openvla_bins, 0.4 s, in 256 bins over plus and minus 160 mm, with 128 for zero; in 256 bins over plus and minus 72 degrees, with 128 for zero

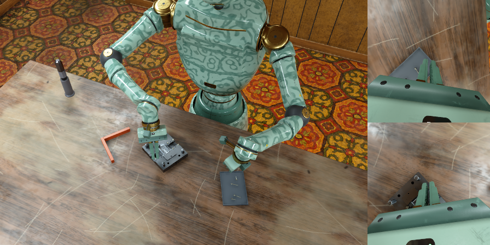R -115 133 1475, 9 92 38, -99 13 -8, 6. L 191 167 1422, -11 40 91, 80 -51 32, 7. Base. Camera 1279, -2 -63 -77

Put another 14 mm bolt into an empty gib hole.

128 128 128 128 128 128 0 138 142 135 120 155 163 20 128 128 128
